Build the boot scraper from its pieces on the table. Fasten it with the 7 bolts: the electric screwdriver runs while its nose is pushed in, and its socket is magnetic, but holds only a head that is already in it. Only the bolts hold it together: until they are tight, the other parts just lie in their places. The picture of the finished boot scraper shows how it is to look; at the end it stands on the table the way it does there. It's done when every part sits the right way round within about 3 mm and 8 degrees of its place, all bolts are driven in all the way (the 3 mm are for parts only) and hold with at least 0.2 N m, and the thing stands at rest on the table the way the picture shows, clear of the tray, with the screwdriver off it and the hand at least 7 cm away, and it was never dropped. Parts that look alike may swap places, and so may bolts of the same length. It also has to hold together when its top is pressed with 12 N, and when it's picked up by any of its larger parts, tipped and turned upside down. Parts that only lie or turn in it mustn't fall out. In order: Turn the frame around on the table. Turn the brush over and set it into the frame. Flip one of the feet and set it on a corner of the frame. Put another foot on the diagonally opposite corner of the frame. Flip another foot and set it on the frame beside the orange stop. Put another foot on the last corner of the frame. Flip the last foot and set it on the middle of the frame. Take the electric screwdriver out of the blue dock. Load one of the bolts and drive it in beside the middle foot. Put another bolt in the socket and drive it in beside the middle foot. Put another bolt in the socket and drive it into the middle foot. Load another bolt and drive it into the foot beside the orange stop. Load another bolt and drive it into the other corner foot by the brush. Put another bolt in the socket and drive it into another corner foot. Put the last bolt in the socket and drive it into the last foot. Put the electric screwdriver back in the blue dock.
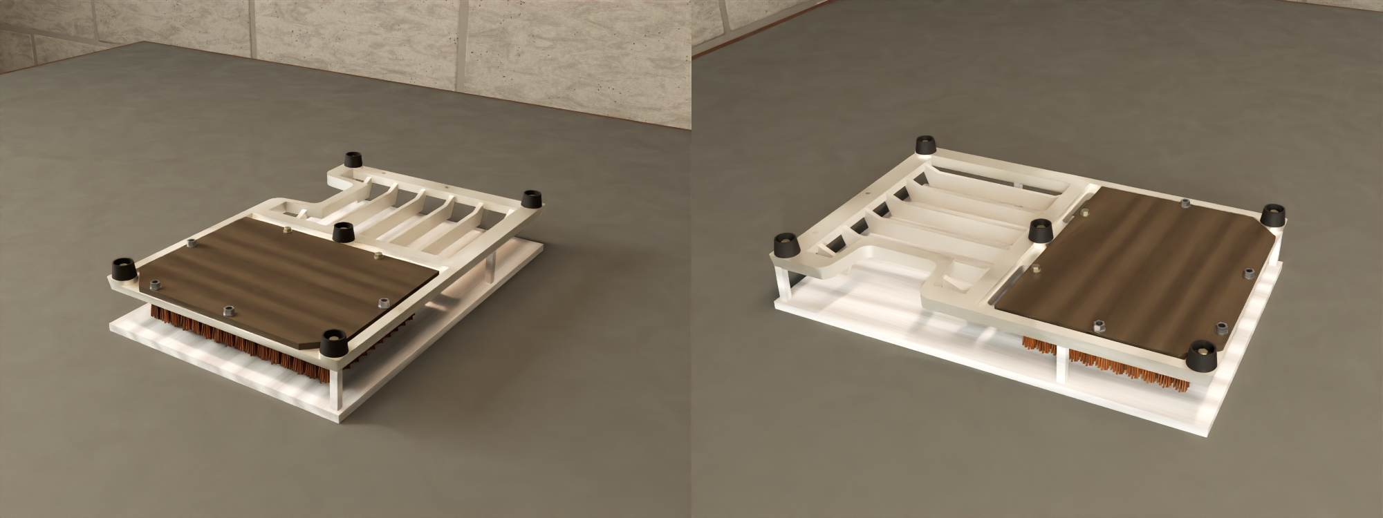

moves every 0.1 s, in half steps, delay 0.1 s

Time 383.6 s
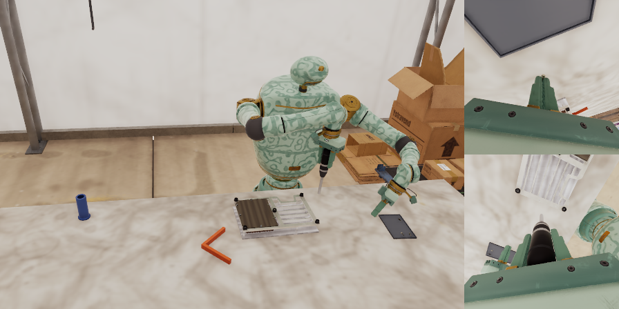C530 R604698575499600501431499572034e535661578 L654748563448584487453459422002e709705637

R523506506 L444490514449562518500
R508508503501500498500 L444490514447558517500
L443490516443556516500
R497500501 L445490517439554517500
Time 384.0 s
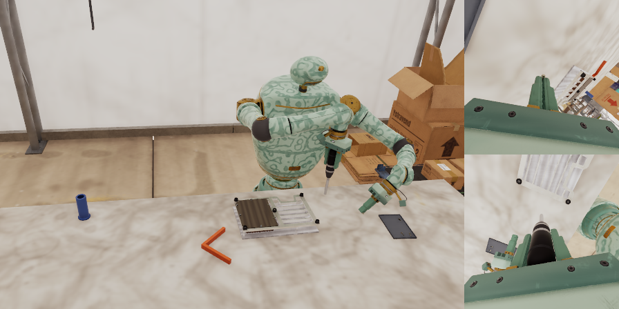C530 R608699576500600501431499572034e538662578 L642746565431571484435430471002e709710640

L446488515437550516500
L445490517437548516500
L445490517433544515500
L445490517430540513500
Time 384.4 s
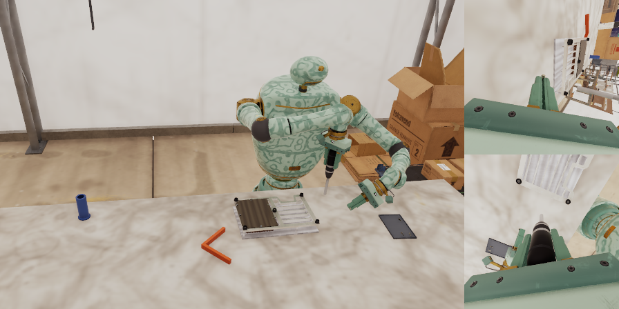C530 R607699576500600501431499572034e538663578 L630744569417553482444424531002e706717644

L446488515428536513500
L446488515427534514500
L448488515425530514500
L450486516426526512500
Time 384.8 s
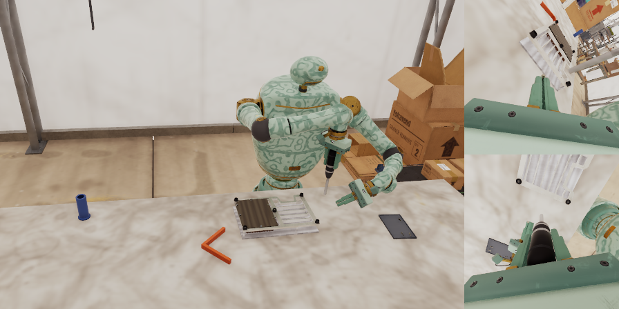C530 R607699576500600501431499572034e538663578 L618741572408534480464451580002e702725647

L450488516426522512500
L457490514435516511500
L468492512451512508500
L480494508466508505500
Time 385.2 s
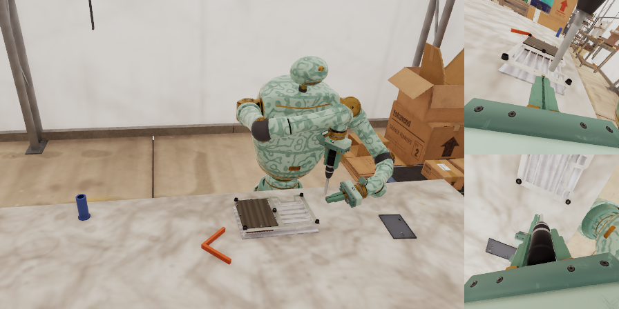C530 R607699576500600501431499572034e538663578 L609739575404517480479492597002e695733650

L490498505484504503500
L497498503496502501500
hold
hold
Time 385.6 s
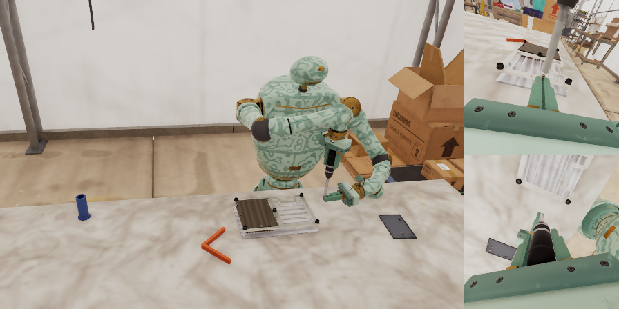C530 R607699576500600501431499572034e538663578 L608739575403515481481499598002e694734650

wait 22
R500502500
R500506500
R499506502
R499502502500494500500
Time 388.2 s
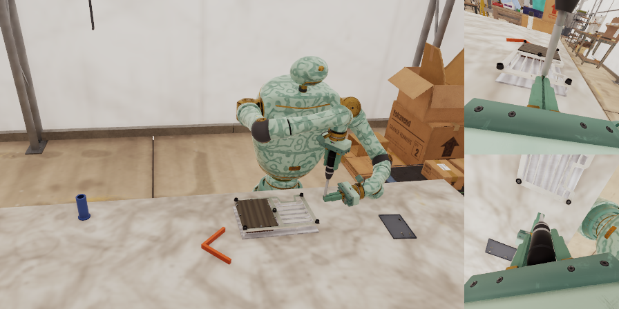C530 R608701575500600501431499572034e538664577 L608739575403515481481499598002e694734650

R497500501500476500500
R497498501498462499500
R499498502498456499500
R502498501500454500500
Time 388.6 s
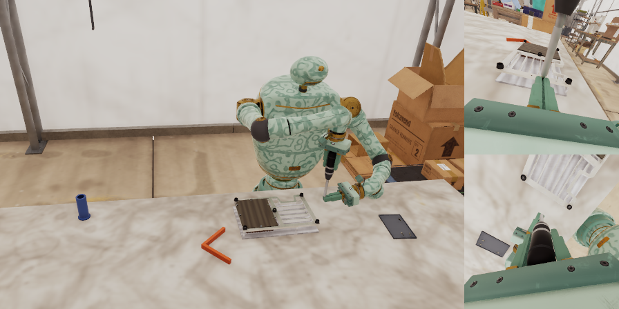C530 R607701575500600500415500553034e537662578 L608739575403515481481499598002e694734650

R501498503500454500500
R499498504500454500500
R497498501500454500500e498500499
R498498499500454500500
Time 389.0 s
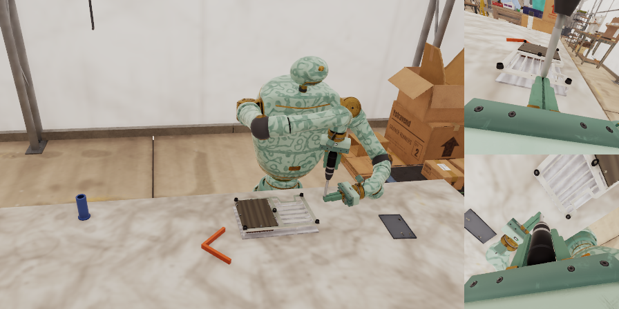C530 R607701575500600500402500520034e537661578 L608739575403515481481499598002e694734650

R500496500500454500500 L500500500
R499494502500452500500
R499496504500450500500
R499496502500450500500
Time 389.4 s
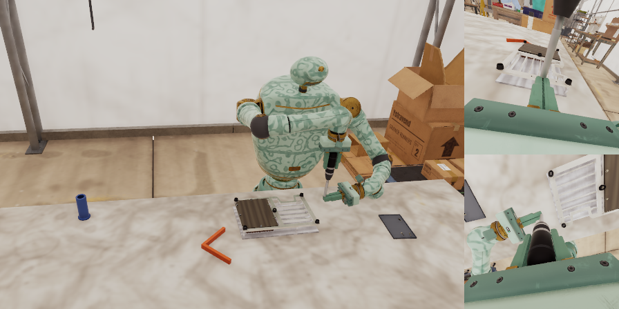C530 R608702575500600500401500483034e536659578 L608739575403514481481499598002e694734650

R499496502500450500500
R499496502500450500500
R499496502500450500500 L499500502498500499500
R499496502500452500500
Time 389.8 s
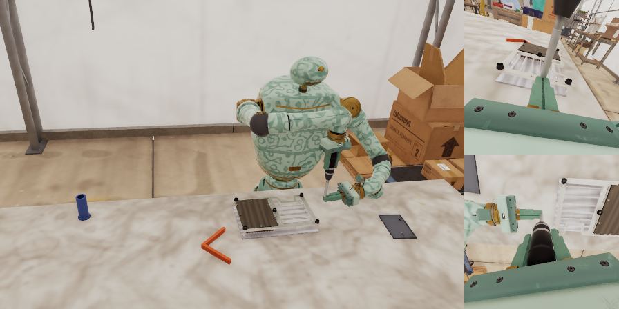C530 R608702575499600500415499447034e536657579 L608739575403514481481500598002e694734650

R499496502500450500500
R497496501500450500500
R497496501500456500500
R500496500502466501500
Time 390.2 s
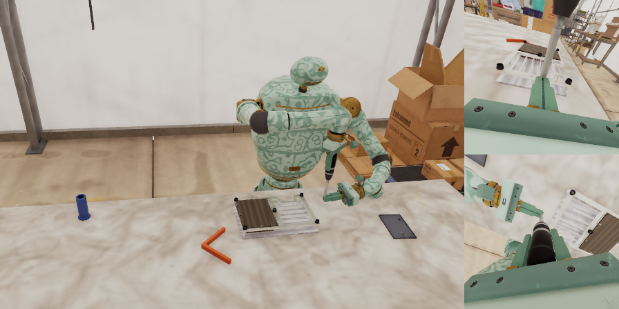C530 R608702575500600500439500420034e535655579 L607739575403514481481500598002e694734650

R502496501502486501500
R501496503500504500500
hold
hold
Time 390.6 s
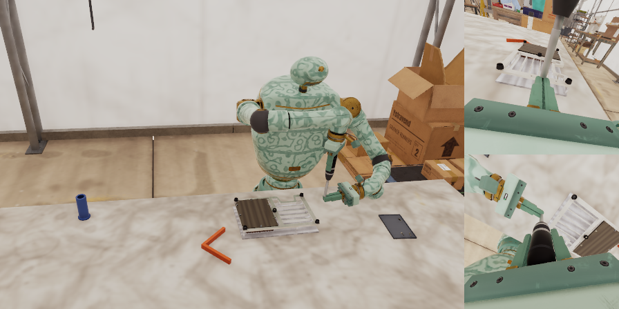C530 R608702575499600500443500418034e536654579 L608739575403514481481500598002e694734650

hold
R499496502
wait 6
L500500500500500500514
L500500500500500500508
hold
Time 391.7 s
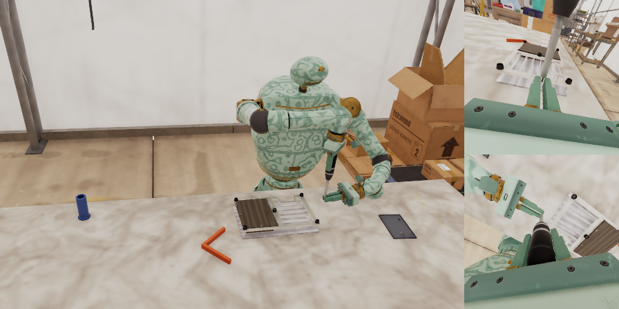C530 R608702575500600500443500418034e536655579 L608739575403514481481500598016e694734650

hold
L501498503
L505498504
R499496502 L514496503499500497500
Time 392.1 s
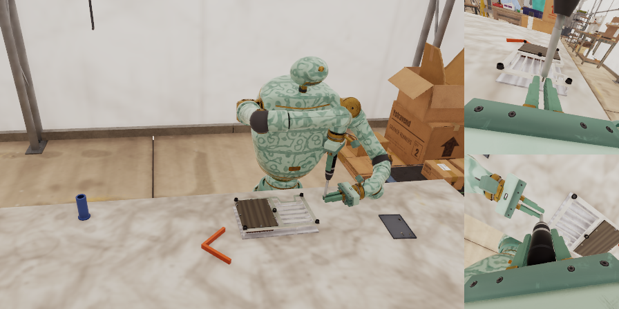C530 R608702575500600500443500418034e536655579 L608739575403514481481500598009e694734650

R499494502 L525496502498502495500
R492492497 L537500498491504488504
R478490490 L551504488485508476500
R458490481 L562508480479512463500
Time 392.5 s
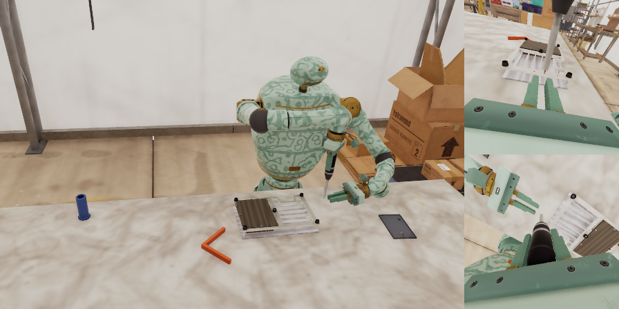C530 R606701574500600500443500418034e534654579 L616739574404523483484508598013e699729649

R434492470 L571512472472516452500
R418496462 L578514466468520446500
R411498458 L581514463467522444500
R407500456 L582514461471526445500
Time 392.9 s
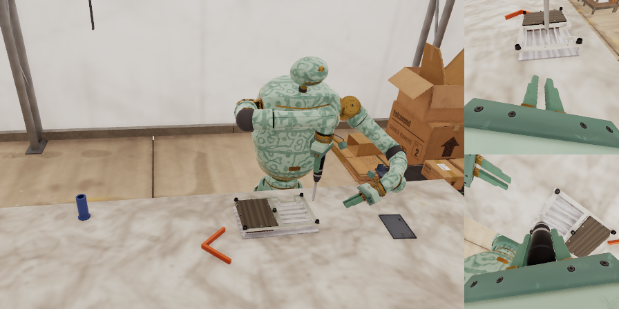C530 R589700566500600500443500418034e518654580 L633742567417554486506533594013e706716641

R407500456 L583512464473532446500
R405500456e426510516 L585510464477534445500
R405500456 L585510462480536444500e495442454
R403500455 L585510464481540445500
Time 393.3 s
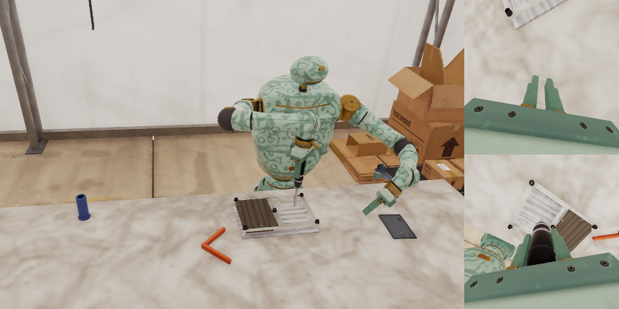C530 R569701556500600500443500418034e502655583 L651745559443581492544539581013e707703632

R405502456 L585514464487542447500
R406498454 L587508465491544448500
R405500456 L584508466495546449500
R405500456 L580508467498544453500
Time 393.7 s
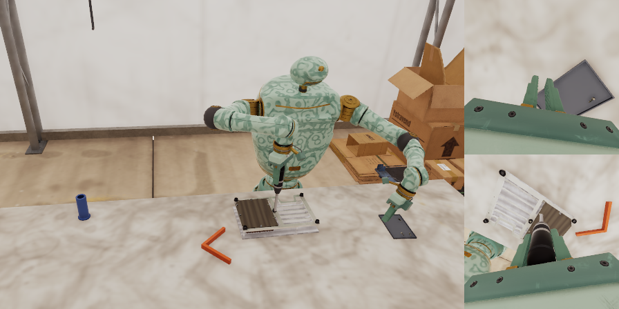C530 R548702546500600501443500418034e490656588 L670747551476597499579521558013e703692622

R406498454 L568512471498536459500
R411498458 L550516479498526470500
R424502464 L527520489498516480500
R442508473 L511520493499510491500
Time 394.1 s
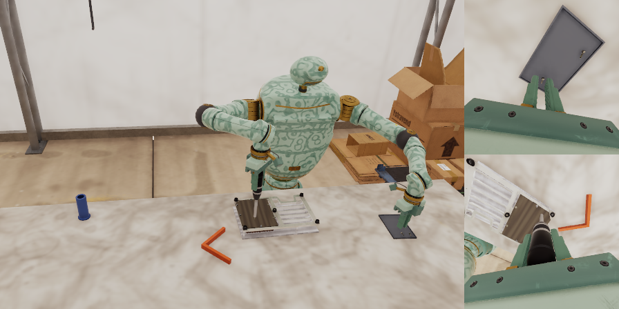C530 R529703537500600501443501418034e483657592 L682751546498600501592501540013e698688616

R466514484 L503516497
R484518492 L502510501
R496516499
R499512502
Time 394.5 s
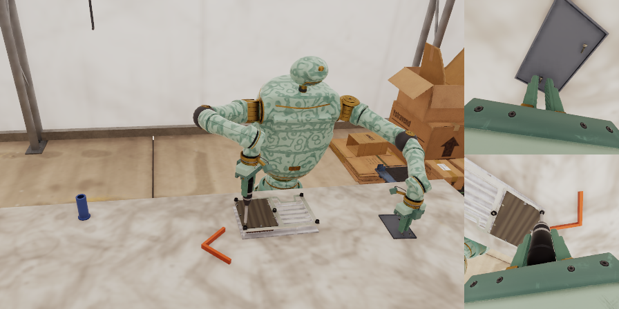C530 R524707534500600501443500418034e482659593 L682753546500600501592500538013e698689616

R501506503
hold
R502498501
hold
hold
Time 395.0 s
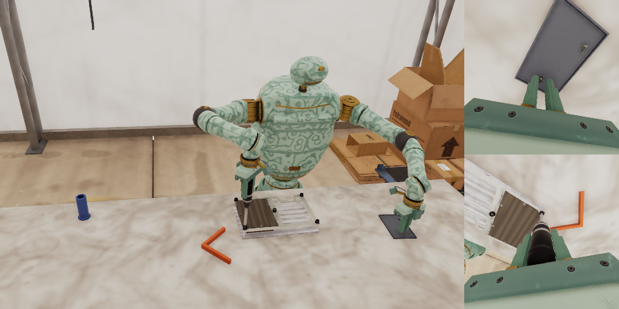C530 R524708534500600500443500418034e481660593 L682753546500600501592500538013e698689616

R499496502 L499498502
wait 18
R500498500
R501500498
R500502500
hold
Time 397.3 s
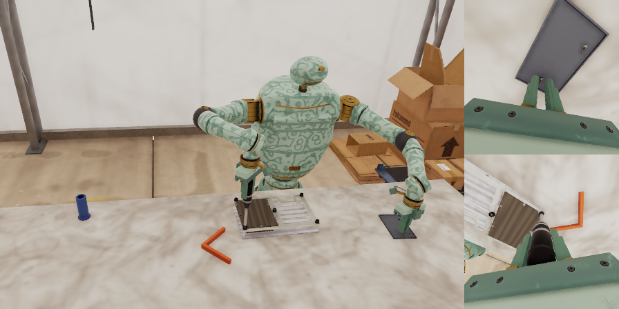C530 R524709534500600500443500418034e482660593 L682753546500600501592500538013e698689616

R499500502
hold
R501498503
hold
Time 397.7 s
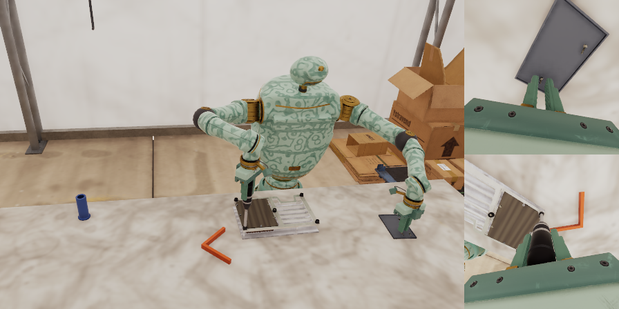C530 R524710534500600500443500418034e482660592 L682753546500600501592500538013e698689616

R501498503
R499500502
hold
R497498501
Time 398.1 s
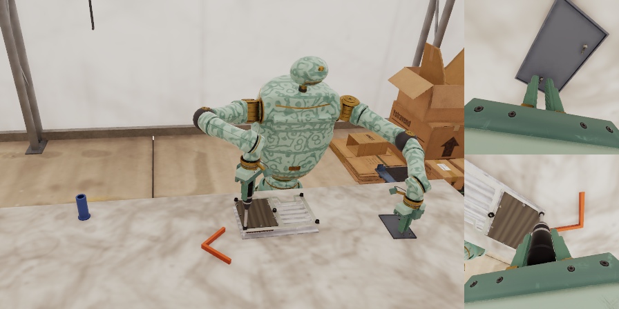C530 R524710534500600500443500418034e481661593 L682753546500600501592500538013e698689616

R499500502
R499502502
R502502501
hold
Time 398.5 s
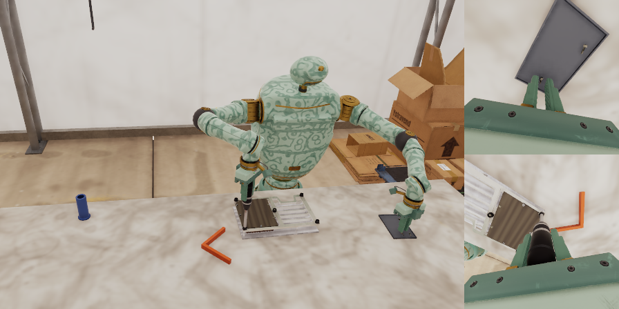C530 R524711534500600500443500418034e482661592 L682753546500600500592500538013e698689616

hold
R500500500
R500498500
hold
R501500503
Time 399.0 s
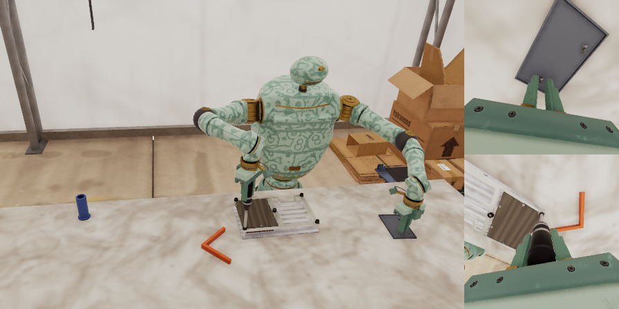C530 R524711534499600501443500418034e482661592 L682753546500600501592500538013e698689616

R501498504
R497498501
hold
R502498501
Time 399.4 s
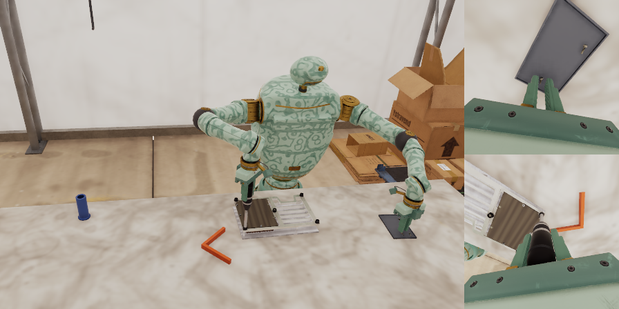C530 R524711534500600501443500418034e481661592 L682753546500600500592500538013e698689616

hold
hold
R499498502
hold
